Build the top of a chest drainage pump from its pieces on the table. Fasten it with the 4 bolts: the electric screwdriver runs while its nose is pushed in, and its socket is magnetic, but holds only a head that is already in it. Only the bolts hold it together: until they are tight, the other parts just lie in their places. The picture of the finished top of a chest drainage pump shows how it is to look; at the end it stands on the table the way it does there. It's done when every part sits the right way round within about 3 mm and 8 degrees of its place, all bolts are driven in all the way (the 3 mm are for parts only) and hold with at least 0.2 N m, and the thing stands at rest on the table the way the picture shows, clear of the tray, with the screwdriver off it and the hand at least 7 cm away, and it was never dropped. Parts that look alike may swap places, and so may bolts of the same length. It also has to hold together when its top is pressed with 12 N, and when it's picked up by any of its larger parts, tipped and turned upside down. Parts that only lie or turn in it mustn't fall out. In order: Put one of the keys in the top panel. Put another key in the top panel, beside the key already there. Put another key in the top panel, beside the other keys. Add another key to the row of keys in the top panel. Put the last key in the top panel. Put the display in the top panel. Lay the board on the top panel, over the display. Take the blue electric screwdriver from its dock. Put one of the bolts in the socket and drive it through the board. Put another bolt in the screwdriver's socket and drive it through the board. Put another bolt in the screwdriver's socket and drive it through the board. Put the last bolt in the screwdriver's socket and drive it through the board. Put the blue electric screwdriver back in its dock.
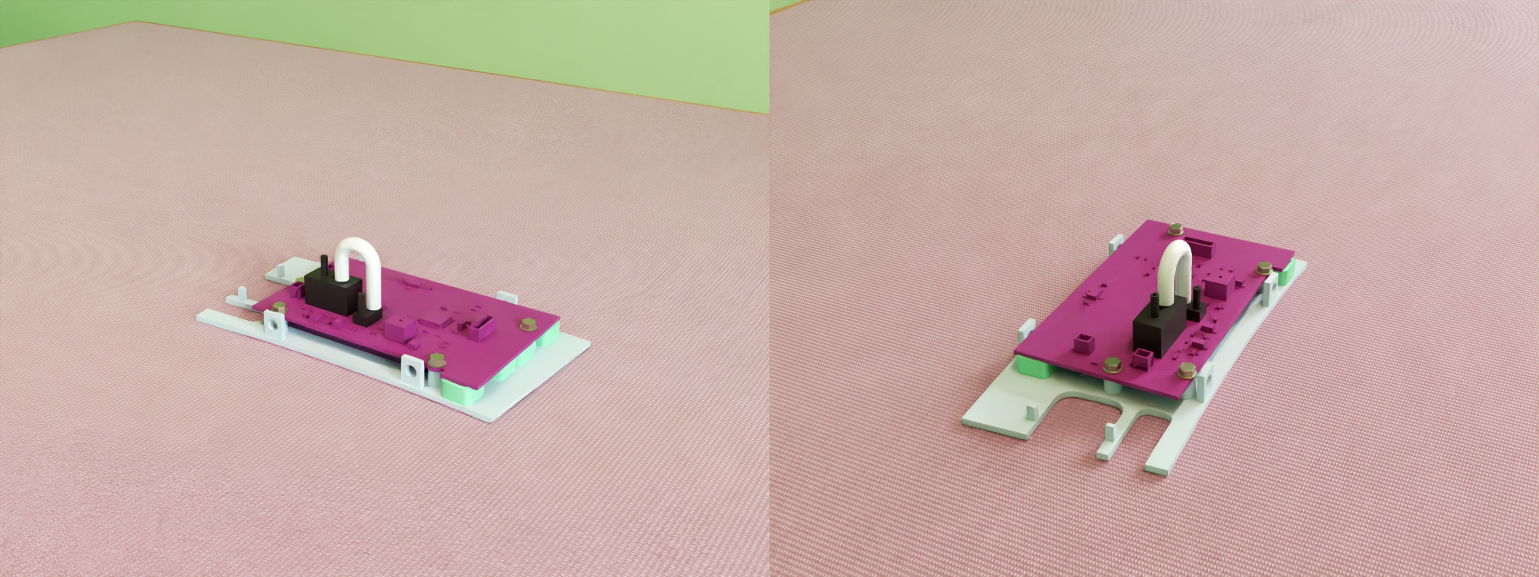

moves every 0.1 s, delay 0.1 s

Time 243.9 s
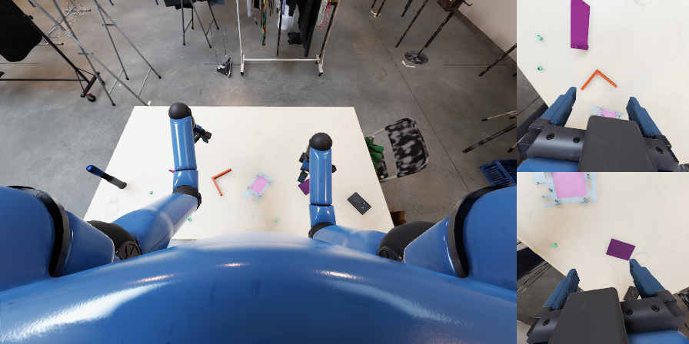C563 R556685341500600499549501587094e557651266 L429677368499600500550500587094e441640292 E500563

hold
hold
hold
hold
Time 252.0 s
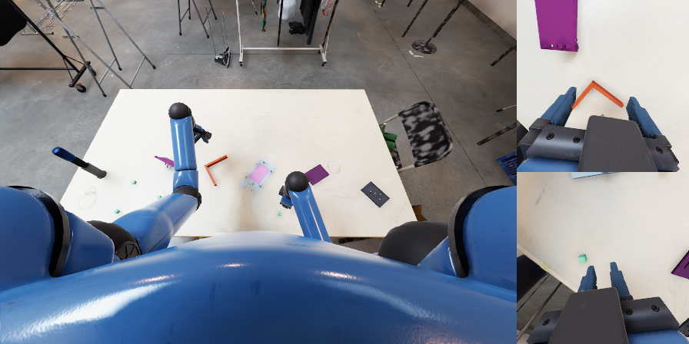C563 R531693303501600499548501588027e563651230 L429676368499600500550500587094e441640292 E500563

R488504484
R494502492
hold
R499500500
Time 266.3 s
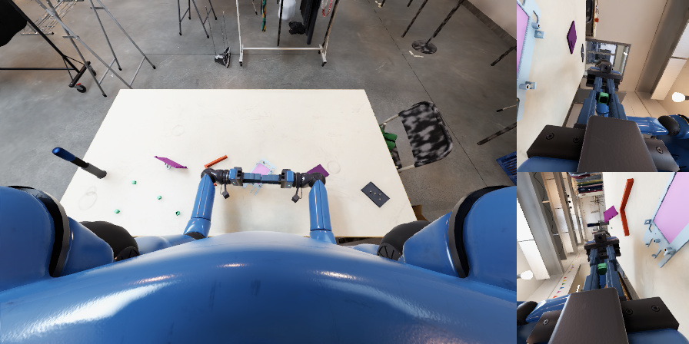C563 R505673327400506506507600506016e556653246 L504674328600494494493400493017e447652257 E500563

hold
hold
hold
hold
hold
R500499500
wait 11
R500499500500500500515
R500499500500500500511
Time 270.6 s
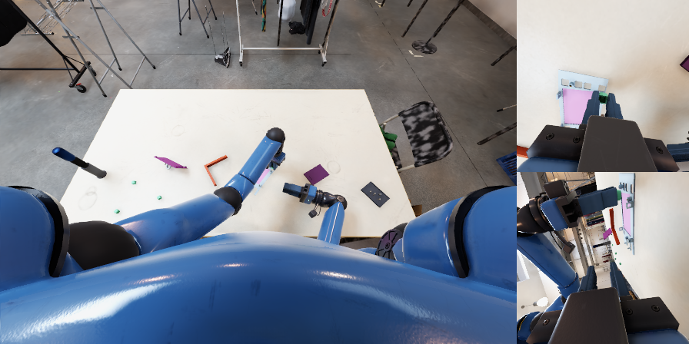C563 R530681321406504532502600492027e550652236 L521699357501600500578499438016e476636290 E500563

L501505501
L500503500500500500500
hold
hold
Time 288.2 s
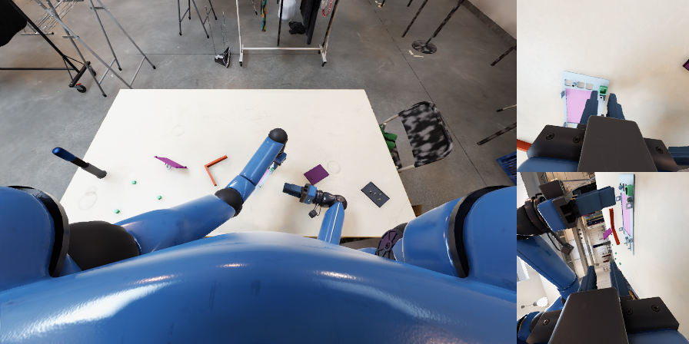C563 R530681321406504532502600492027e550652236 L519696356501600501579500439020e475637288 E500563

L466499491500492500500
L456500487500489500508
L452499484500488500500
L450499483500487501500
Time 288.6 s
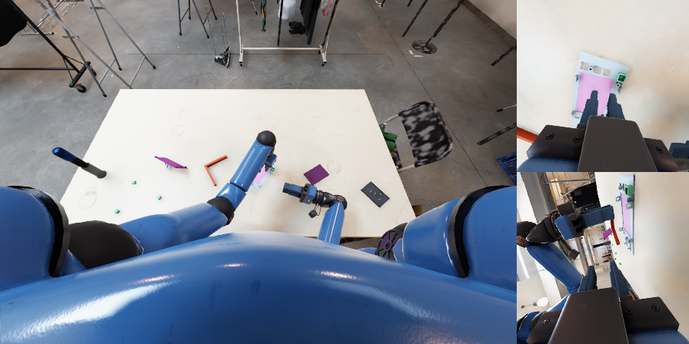C563 R530681321406504532502600492027e550652236 L503696351501600502586500450020e464645279 E500563

L449500484499487501500
L449500484499487500500
L449499484500487500500
L449499485500487501500
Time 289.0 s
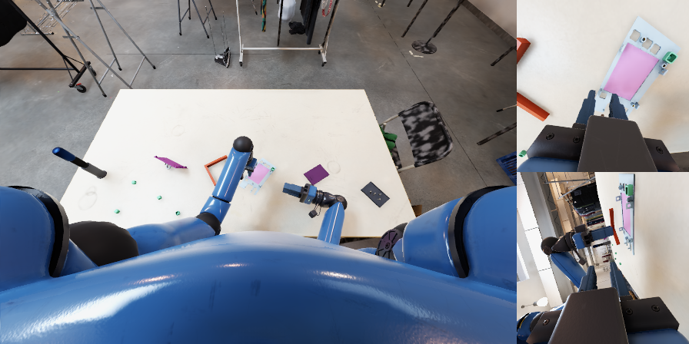C563 R530681321406504532502600492027e550652236 L478695343501600502596500470028e454650267 E500563

L449500485500487501500
L449500485500487500500
L449500485499487500500
L449500485499487501500
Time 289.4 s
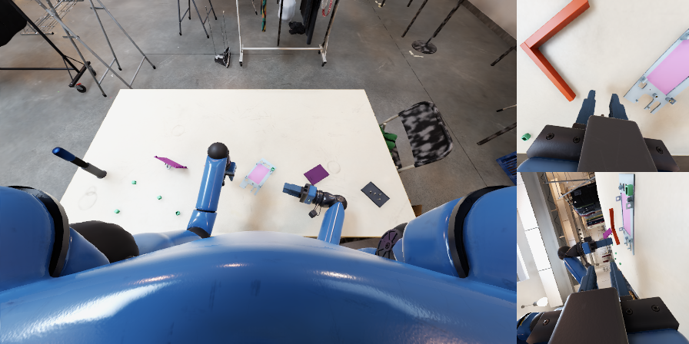C563 R530681321406504532502600492027e550652236 L458695337501600502599499488028e449652258 E500563

L449500484500487501500
L449499484500488501500
L450499485500488501500
L451498485500487501500
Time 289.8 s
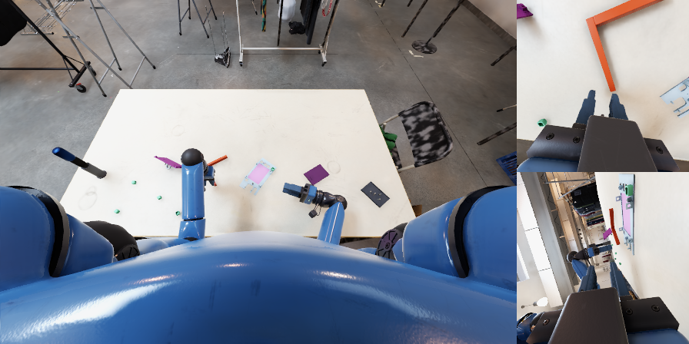C563 R530681321406504532502600492027e550652236 L436694329501600501600499507028e447652251 E500563

L450498485500487501500
L449499485499487501500
L449501486499487501500
L449501486500487501500
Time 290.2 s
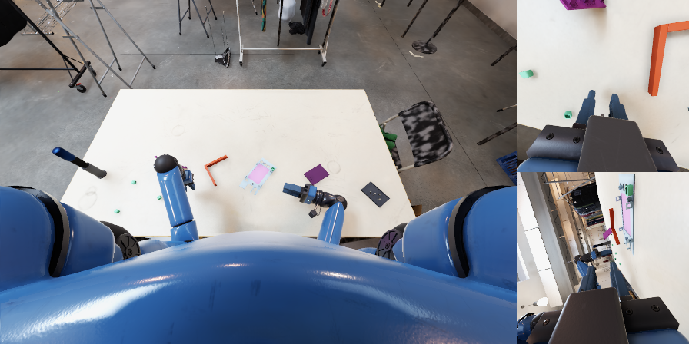C563 R530681321406504532502600492027e550652236 L414694322500600501596499527028e445652251 E500563

L449498486500487501500
L449497486499487501500
L452497486499488500500
L460498488500491500500
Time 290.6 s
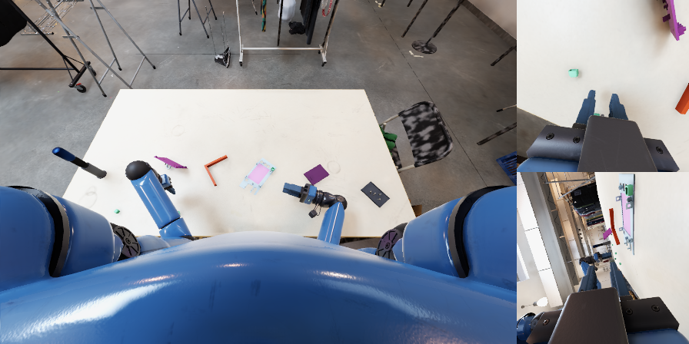C563 R530681321406504532502600492027e550652236 L392693315500600501589500546028e439652255 E500563

L472499492500494501500
L485500496500496501500
L494500498
hold
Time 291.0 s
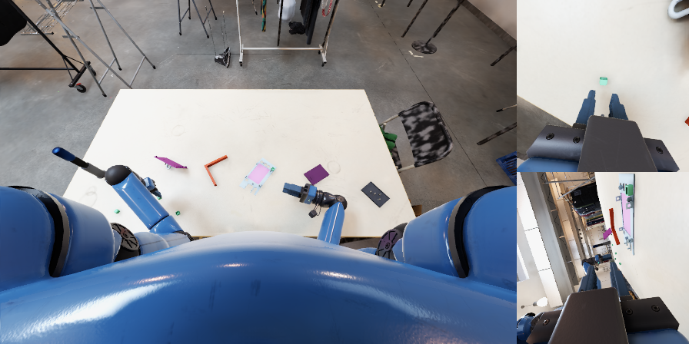C563 R530681321406504532502600492027e550652236 L382693312500600501585499553028e437651257 E500563

hold
hold
hold
hold
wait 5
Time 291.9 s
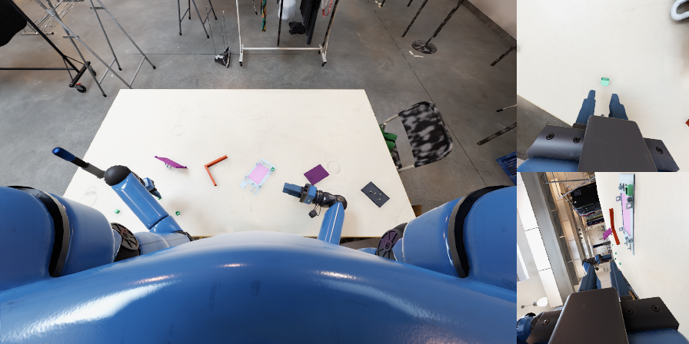C563 R530681321406504532502600492027e550652236 L381693312500600501585500553028e437651257 E500563

L500499500
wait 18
L501503500500498500500
L501509500500495500500
L502515501500493500500
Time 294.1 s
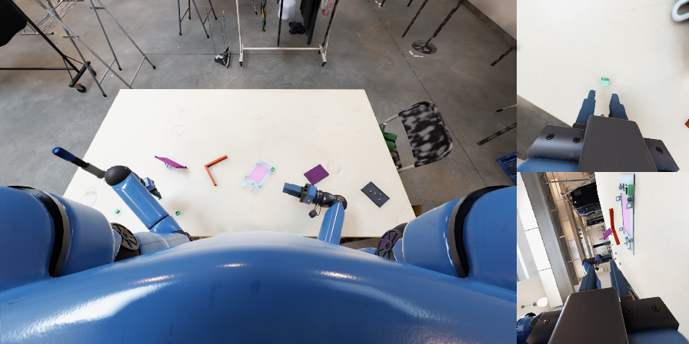C563 R530681321406504532502600492027e550652236 L382695312500600501583500556028e437651257 E500563

L502519502499493500500
L501519501500494500500
L500517500
L500513500
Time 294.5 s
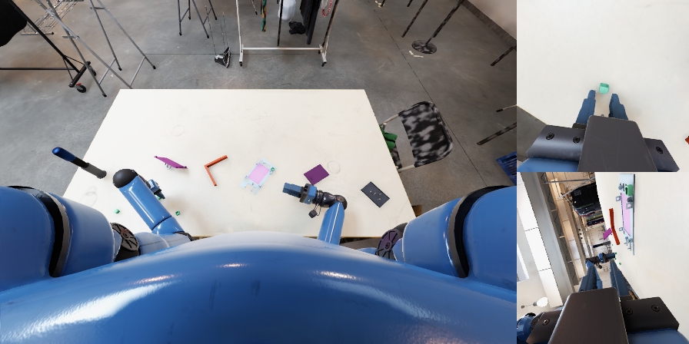C563 R530681321406504532502600492027e550652236 L382703312500600501578500563028e438651256 E500563

L500508500
L500504500
hold
hold
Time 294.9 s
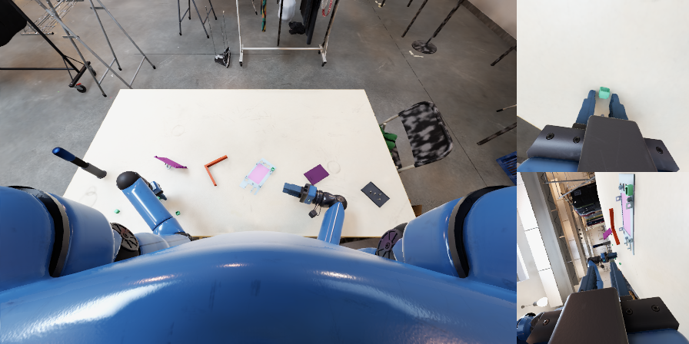C563 R530681321406504532502600492027e550652236 L382706312500600501578500563028e438651256 E500563

L500500500500500500472
hold
hold
hold
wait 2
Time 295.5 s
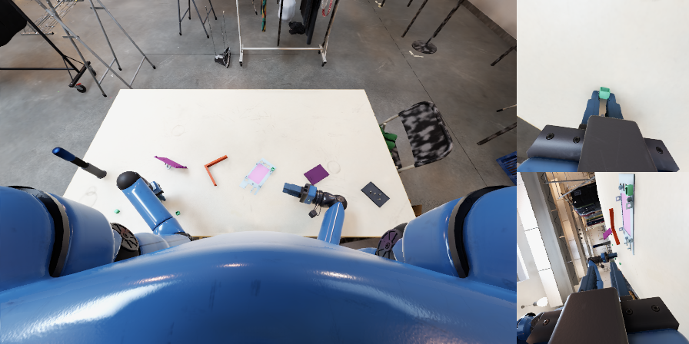C563 R530681321406504532502600492027e550652236 L382706312500600501578500563016e438651256 E500563

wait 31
L500497500
L500493499
L503488501500502501500
L507484503501504501500
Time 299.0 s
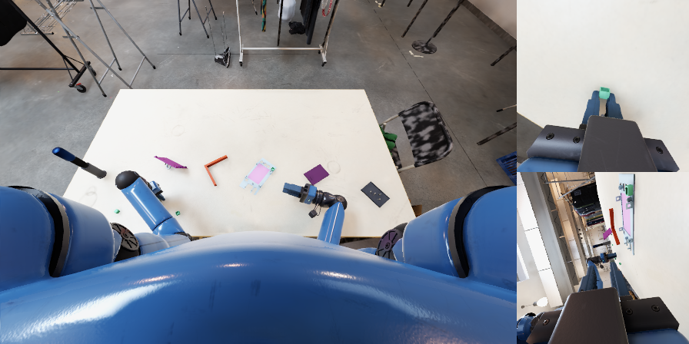C563 R530681321406504532502600492027e550652236 L383703313499600501578500562016e438651256 E500563

L516484508504509502500
L526487513507514504500
R497499503501498498500 L535491516510519506500
R492498507503495496500 L541493519512522506500
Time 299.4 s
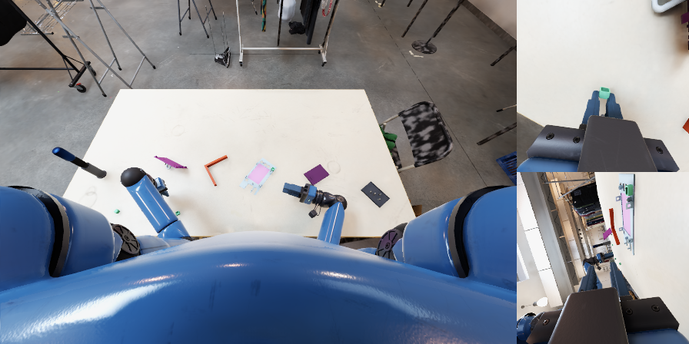C563 R529681322405505531503600493027e550652236 L393697318494599512589500545016e445652250 E500563

R484496513506490491500 L544493521512523506500
R476495519508485487500 L545492522513524506500
R471494524511481485500 L546492523513524505500
R468494526513479483500 L547493524513523505500
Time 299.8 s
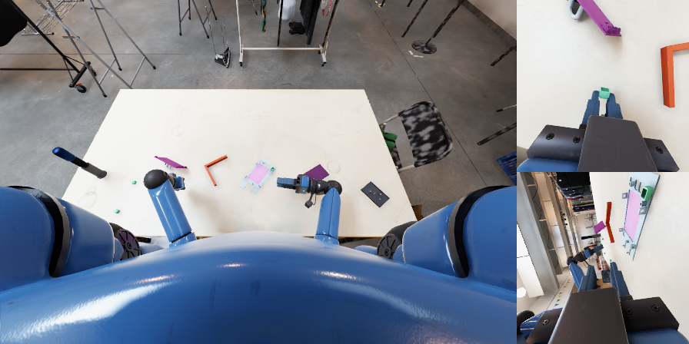C563 R519679330403519512520598508027e556653247 L413693328492594532599504510016e451652239 E500563

R467493528514478483500 L547493523514523505500
R468492529514478484500 L547492521514522505500
R469492529515478485500 L548493521514521505500
R468492529516478485500 L549494522515522504500
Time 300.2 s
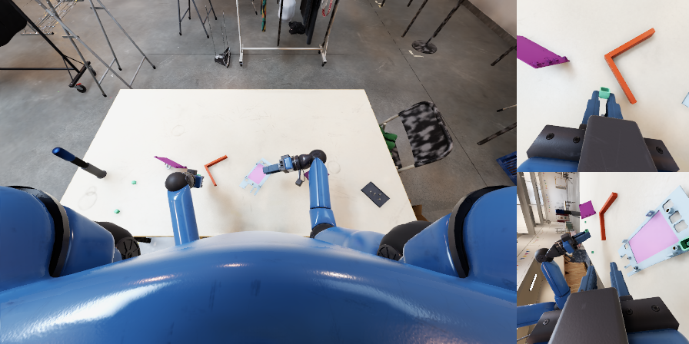C563 R505676342410543487535585539027e556650270 L434690338498585552597515479016e451651230 E500563

R468492529516479486500 L550493522515521504500
R469491529516479487500 L550492521515520504500
R470494525515481489500 L549492521515520503500
R472499520513485492500 L547493521515520503500
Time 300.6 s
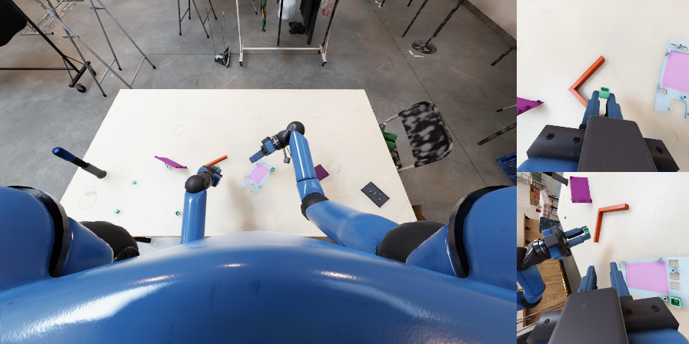C563 R489673355429565473531564571027e548640291 L459687348514570570583530452016e448651228 E500563

R477504511508490495500 L545493519514518503500
R483508504504495497500 L541492517513515502500
R489508499 L532494512510512501500
R493506497 L521497507507508500500
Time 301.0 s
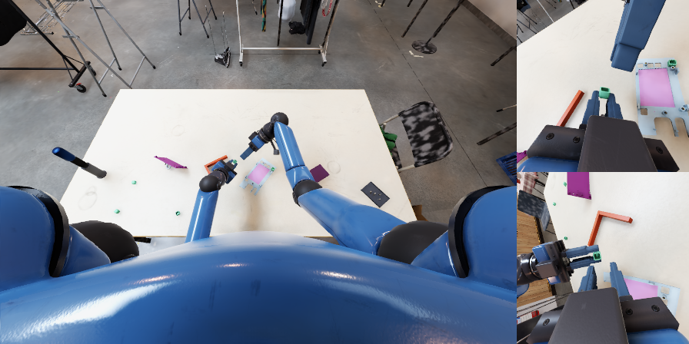C563 R482676357434569471528558576027e542636296 L473684354527560576571541443016e446651231 E500563

R497503498 L510498504
L503499502501501500500
hold
hold
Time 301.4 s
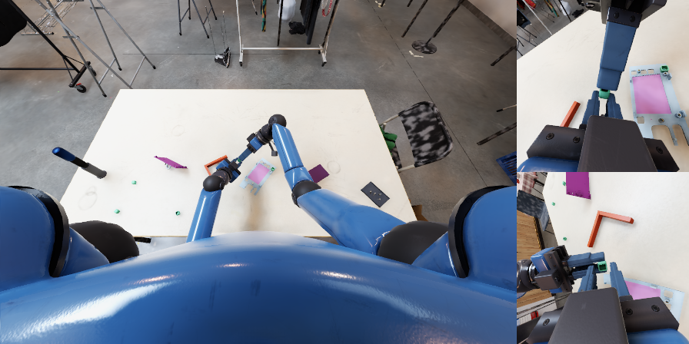C563 R481677357434569472528558576027e542637296 L476684356529557577569543442016e445651232 E500563

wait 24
R499500500
R498502499501500500500
R496504498
R494505497
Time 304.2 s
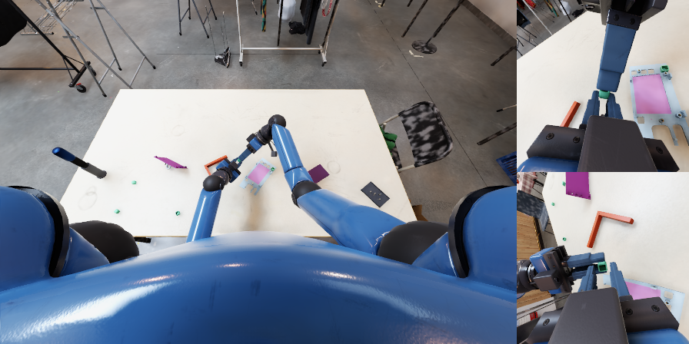C563 R480678356434569472528558577027e542637295 L476684356529557577569543442016e445651232 E500563

R493505498
R495504498
R498502499
hold
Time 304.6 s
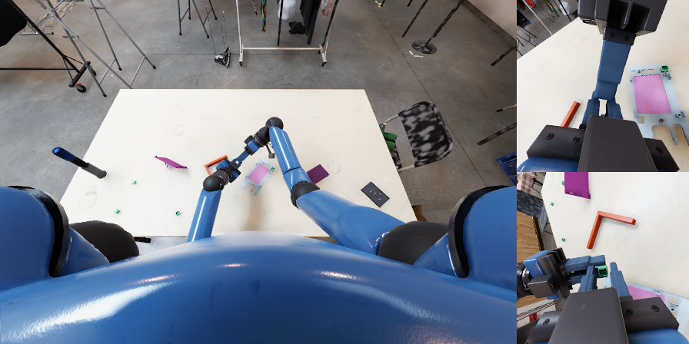C563 R478680355434569472528558577027e541637295 L476684356529557577569543442016e445651232 E500563

R500500500
R500500500500500500473
hold
hold
R500499500
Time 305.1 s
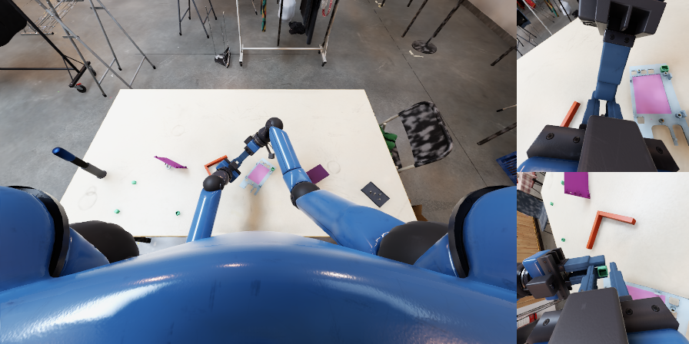C563 R478680355434569472528558577016e541637295 L476684356529557577569543442016e445651232 E500563

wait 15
L500500499500500500515
L500500499500500500511
hold
hold
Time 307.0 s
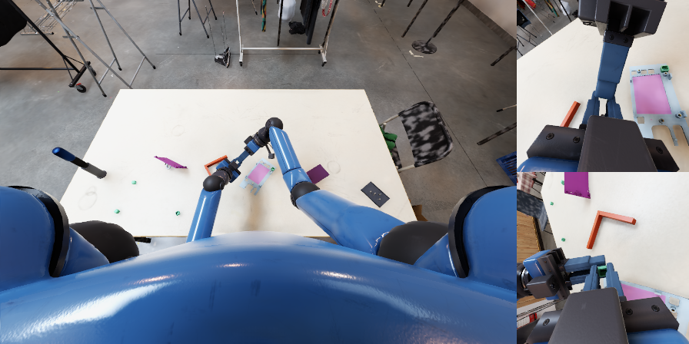C563 R478680355434569472528558577016e541637295 L476684356529557577569543442018e445651232 E500563

hold
hold
L500498499
L499497497
R502500500 L497495494
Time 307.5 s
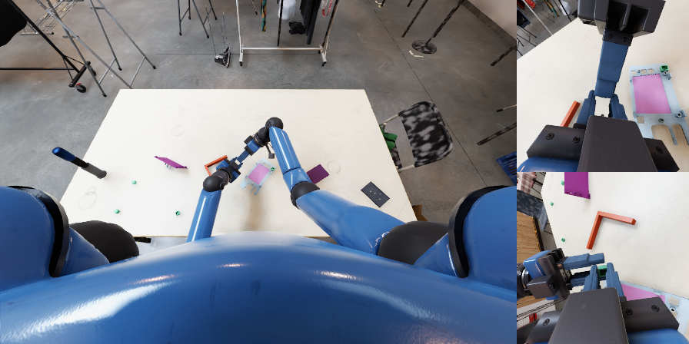C563 R478680356434569472528558577016e541637295 L476683355529557577569543442027e445651231 E500563

R504499500500500499500 L495492490
R510500501501500495500 L495490488
R518505502503501490500 L495490487
R526511502505502485500 L496492489
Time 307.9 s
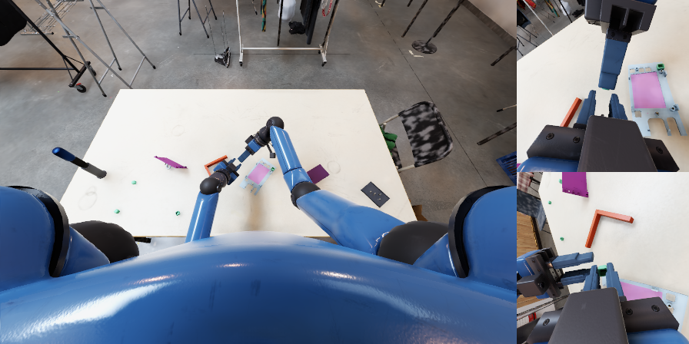C563 R482680356437573473531555578016e542638294 L474680351529557577569543442027e445650226 E500563

R533517504506503479500 L498494492
R538521505507503475500 L499496496
R540521506508504473500
R540521505509504474500
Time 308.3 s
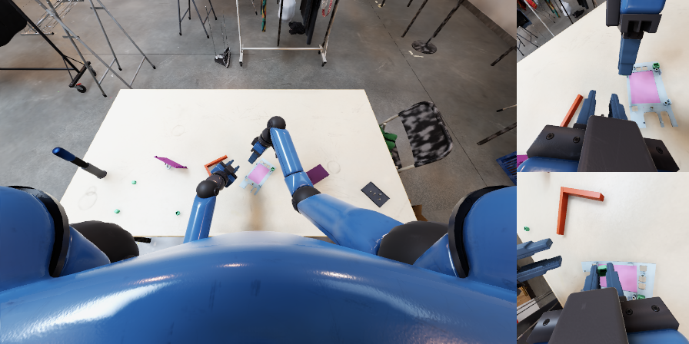C563 R497688358463592484549534580016e542640291 L473678348529557577569543442027e445650224 E500563

R538520504509504476500
R531518503508503480500
R521516503506502485500
R512514502503502491500
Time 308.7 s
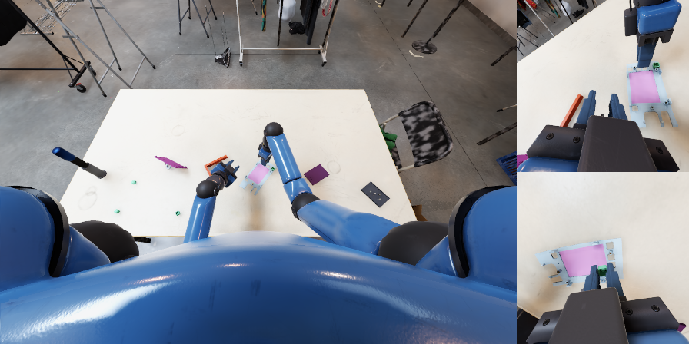C563 R512696360495600497560505580016e541642286 L473678348529557577569543442027e445650224 E500563

R505510501
R501505500
R500502500
hold
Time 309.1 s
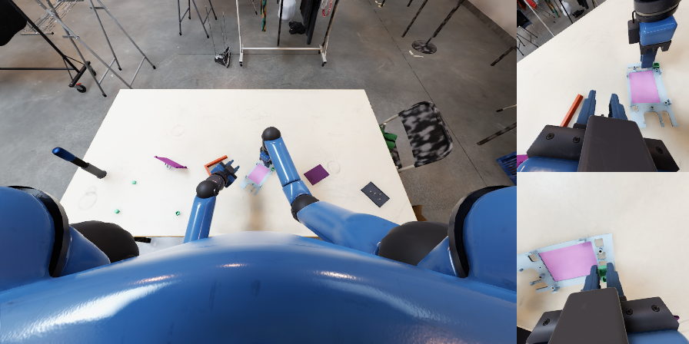C563 R514700360500600499561501579016e541642286 L473678348529557577569543442027e445650224 E500563

hold
hold
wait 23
R500500500499500499500
R500503500494500499500
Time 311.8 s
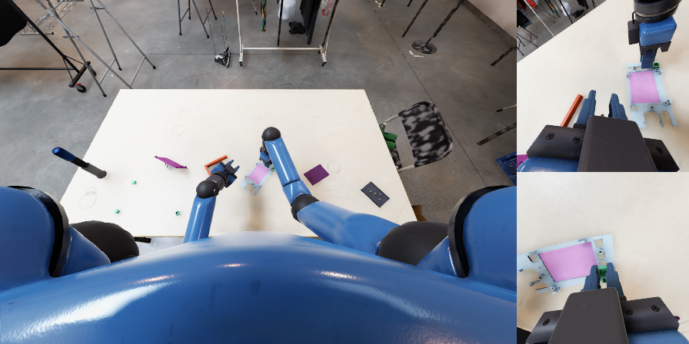C563 R514700361500600499561501579016e541642286 L473678348529557577569543442027e445650224 E500563

R500505499490500499500
R500505500490500499500
R500505500493500499500
R500504500
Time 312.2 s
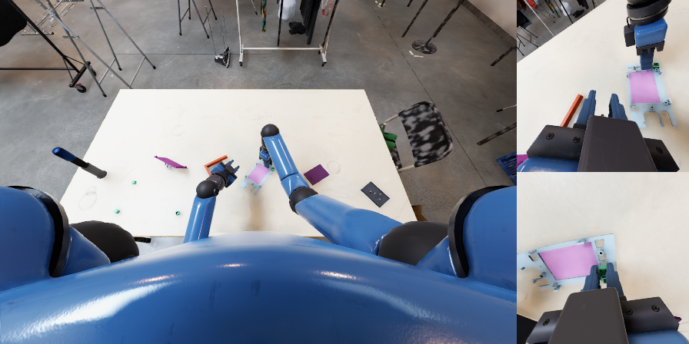C563 R514702360502599486561510578016e539637294 L473678348529557577569543442027e445650224 E500563

R500503500
R500501502
R500500503
R500500502502500500500
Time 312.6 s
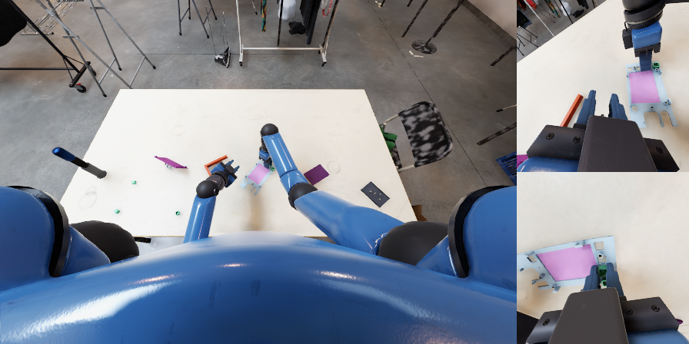C563 R514704361502599485561511578016e539637295 L473678348529557577569543442027e445650224 E500563

R500501501505500500500
R501502500509500501500
R501502499512500502500
R500501499509500502500
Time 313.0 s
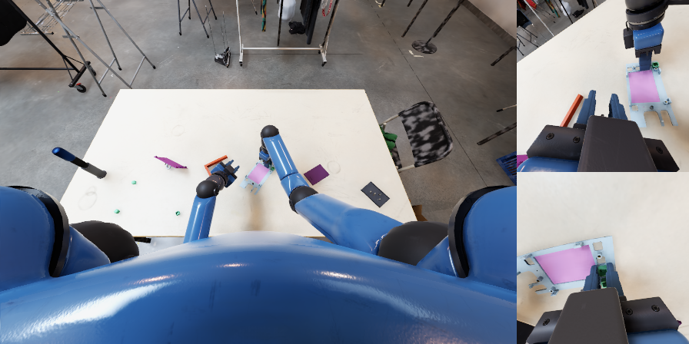C563 R514704361501600495561504579016e541641287 L473678348529557577569543442027e445650224 E500563

R500500499
hold
hold
hold
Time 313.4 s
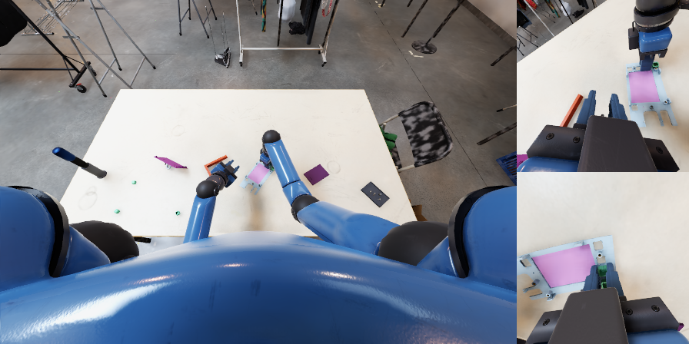C563 R514704361499600500561500579016e542642286 L473678348529557577569543442027e445650224 E500563

hold
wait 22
R500500500500500500514
R500500500500500500505
hold
